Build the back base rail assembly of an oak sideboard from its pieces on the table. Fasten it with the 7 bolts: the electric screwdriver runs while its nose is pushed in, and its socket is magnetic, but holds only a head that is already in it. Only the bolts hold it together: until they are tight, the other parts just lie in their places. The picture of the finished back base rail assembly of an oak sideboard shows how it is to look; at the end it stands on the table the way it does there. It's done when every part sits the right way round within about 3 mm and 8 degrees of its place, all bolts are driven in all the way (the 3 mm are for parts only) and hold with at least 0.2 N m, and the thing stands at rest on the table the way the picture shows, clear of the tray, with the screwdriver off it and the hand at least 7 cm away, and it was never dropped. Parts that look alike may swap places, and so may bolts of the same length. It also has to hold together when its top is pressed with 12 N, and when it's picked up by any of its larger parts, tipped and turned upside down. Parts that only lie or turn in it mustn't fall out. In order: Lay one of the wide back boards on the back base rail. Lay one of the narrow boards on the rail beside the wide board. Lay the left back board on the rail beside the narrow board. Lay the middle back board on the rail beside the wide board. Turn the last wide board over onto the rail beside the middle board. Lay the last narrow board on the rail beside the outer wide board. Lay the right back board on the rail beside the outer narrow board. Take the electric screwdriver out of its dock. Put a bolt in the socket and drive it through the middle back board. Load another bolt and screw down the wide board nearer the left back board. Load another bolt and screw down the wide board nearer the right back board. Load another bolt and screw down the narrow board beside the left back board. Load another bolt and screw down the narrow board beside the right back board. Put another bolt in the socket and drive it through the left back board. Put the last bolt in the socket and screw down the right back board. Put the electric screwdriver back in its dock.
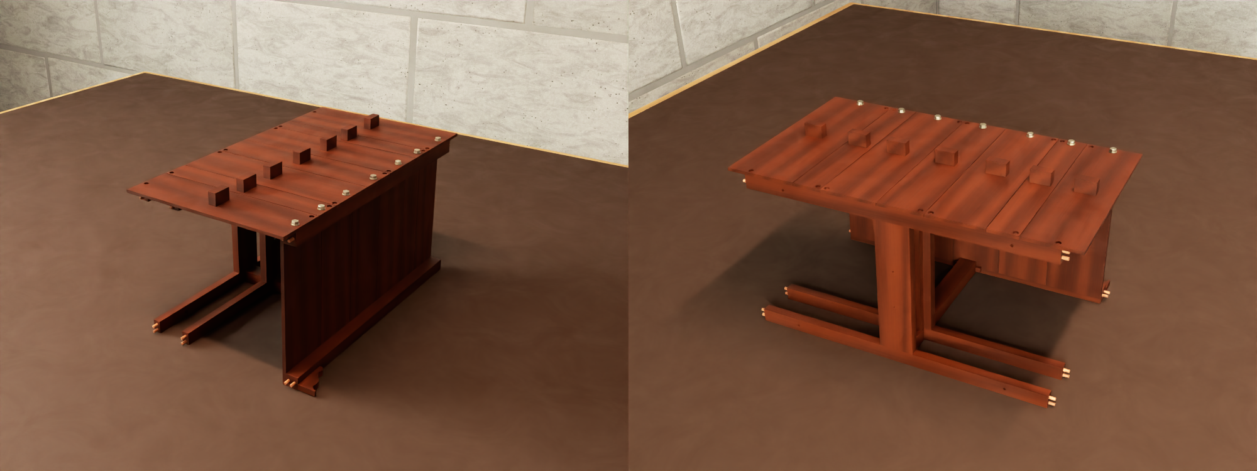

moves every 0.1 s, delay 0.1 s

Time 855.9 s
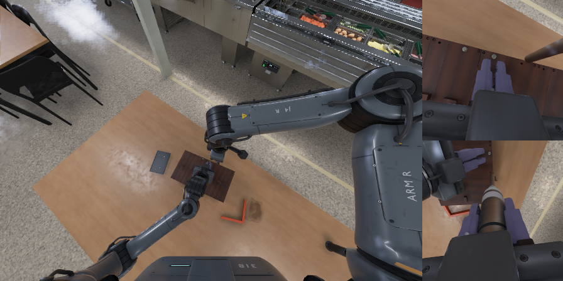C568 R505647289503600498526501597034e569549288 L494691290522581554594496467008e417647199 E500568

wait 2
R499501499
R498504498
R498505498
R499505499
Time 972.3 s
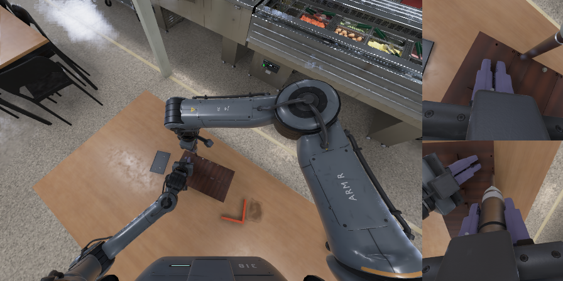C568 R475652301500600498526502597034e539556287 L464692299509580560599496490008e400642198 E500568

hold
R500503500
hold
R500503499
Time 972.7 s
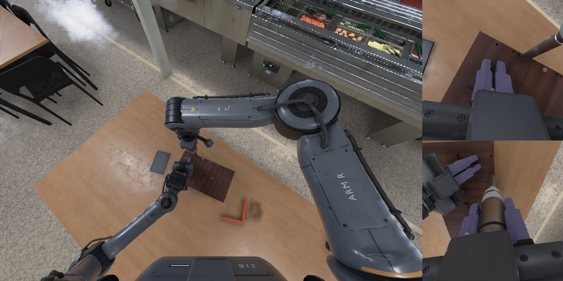C568 R475652301500600498526502597034e539556287 L464692299509580560599496490008e400642198 E500568

hold
hold
hold
hold
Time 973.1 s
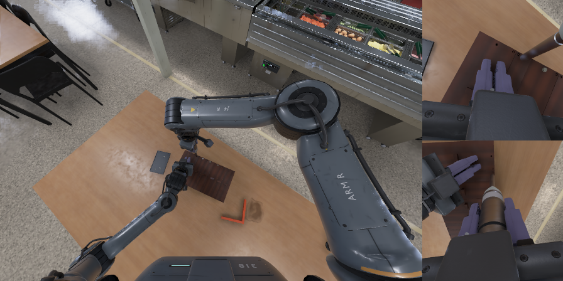C568 R475652301500600498526502597034e539556287 L464692299509580560599496490008e400642198 E500568

hold
hold
R500503499
hold
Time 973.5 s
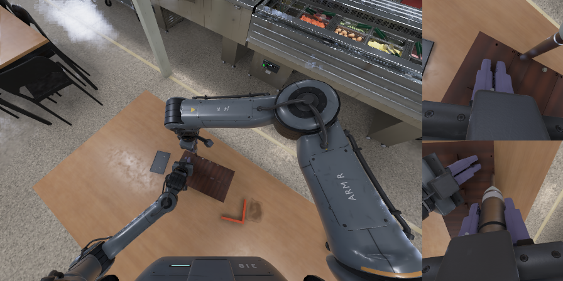C568 R475652301500600498526502597034e539556287 L464692299509580560599496490008e400642198 E500568

hold
R500504499
Re499499500
hold
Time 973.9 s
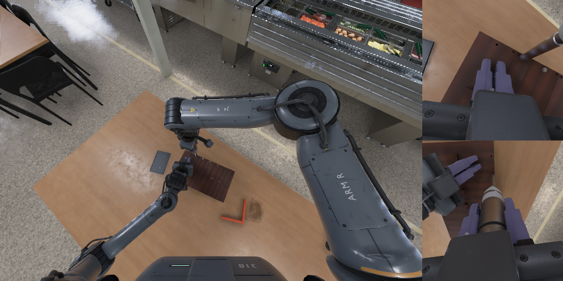C568 R475652301500600498526501597034e539556287 L464692299509580560599496490008e400642198 E500568

hold
hold
hold
R500504499
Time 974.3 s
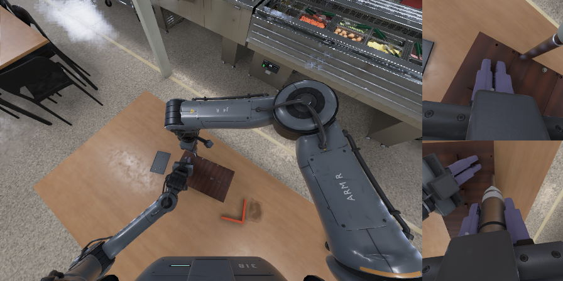C568 R475653301500600498526501597034e539556287 L464693299509580560599496490008e401642198 E500568

hold
R500504500
hold
hold
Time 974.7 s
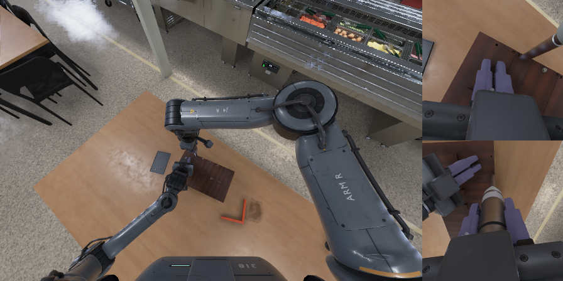C568 R475653301501600498526502597034e539556287 L464693299509580560599496490008e401642198 E500568

hold
hold
hold
R500504500
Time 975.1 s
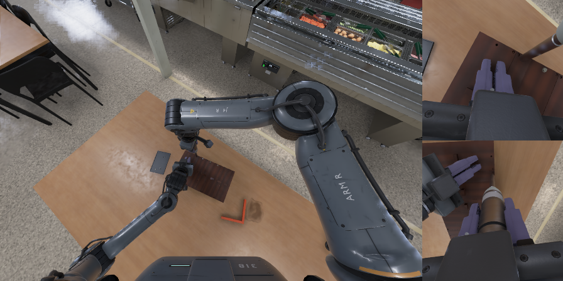C568 R475653301501600498526502597034e539556287 L464693299509579560599496490008e401642198 E500568

hold
hold
hold
hold
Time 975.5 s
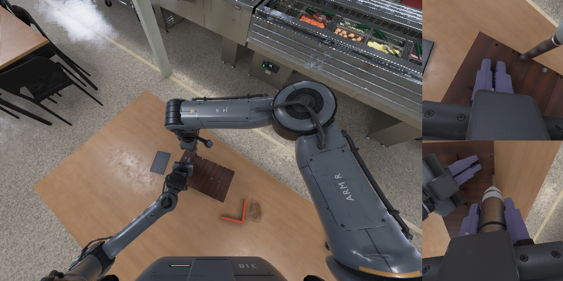C568 R475653301501600498526502597034e539557287 L464693299509579560599496490008e401642198 E500568

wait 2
R500502500
R500500500
R501499500
R501499500
R501499500
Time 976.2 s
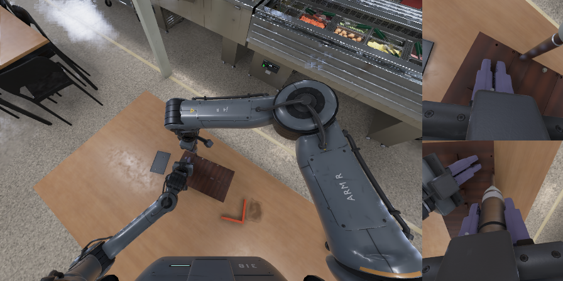C568 R475653301500600498526502597034e539556287 L464693299509579560599496490008e401642198 E500568

hold
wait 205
R500499500
R500495500
R500490500
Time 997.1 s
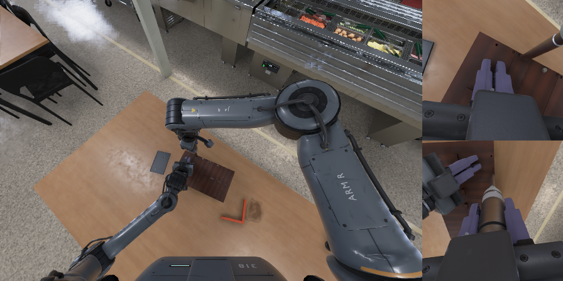C568 R476653301500600498526502597034e540556287 L464693299509579560599496490008e401642198 E500568

R500484500
R500483500
R500485500
R500489501 L500501499
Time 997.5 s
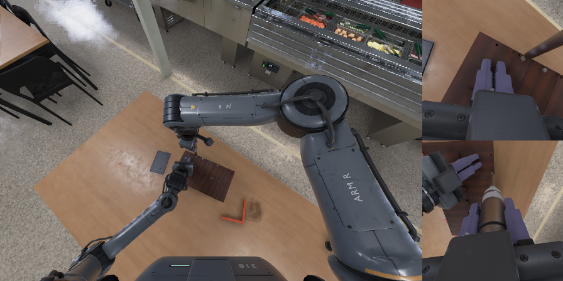C568 R476647301500600499526501597034e540553287 L464693299509579560599496490008e401642198 E500568

R498493504499499501500 L499498499
R496494509497497504500 L497492499500499500500
R494491516495495507500 L491485501501497499500
R494489522493494508500 L483481504502494497500
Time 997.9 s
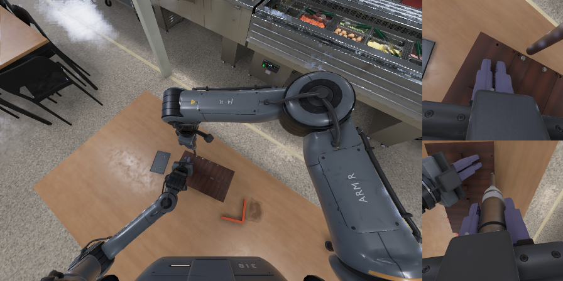C569 R474643304496600495523506597034e542551287 L463691299508579560600496491008e399641198 E500568

R493489525492493510500 L472479505502491496500
R492491527492492512500 L464480505503488495500
R493494529493492513500 L461482505504486493500
R494499528493492513500 L463484506503485492500
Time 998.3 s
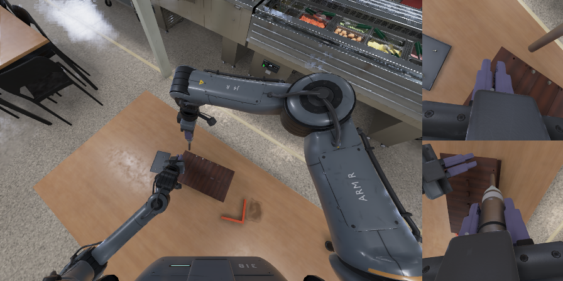C568 R472639316482597482510520597034e541554287 L450682301504576564599489506008e394638191 E500568

R497506526494492514500 L467486506502485492500
R499510525495493515500 L472488508502485491500e501501489
R502515523496495516500e497523500 L477490509501486490500
R502517519497496517500 L479493509499486490500
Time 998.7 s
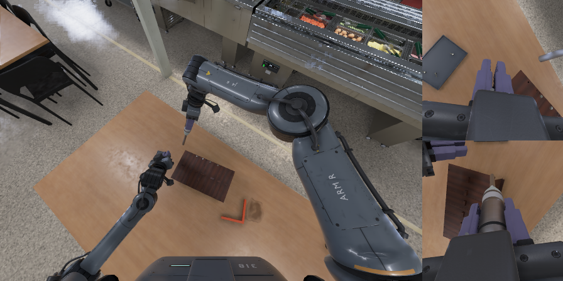C568 R472643327464588469493530595033e537563287 L437676304500574567593476528008e396638186 E500568

R502517515497498517500 L484495508497486491500
R501517511496499517500 L488498508496485491500
R499516509495501517500 L490502508495485492500
R498514508495503517500 L490506507493485493500
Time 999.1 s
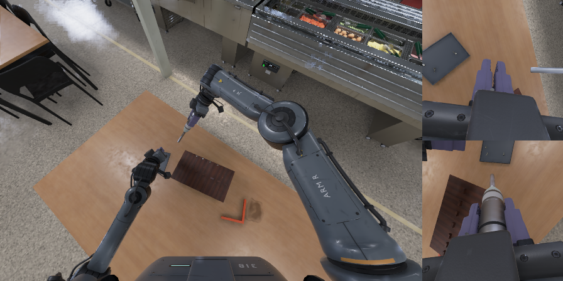C568 R473651333444574463481532593034e537576286 L430674308496577563580465548008e405642187 E500568

R497513505495504516500 L489510505492485494500
R497512503495505516500 L489514504492485495500
R495510502495507515500 L487517503492486496500
R496510502495508514500 L486519502492486497500
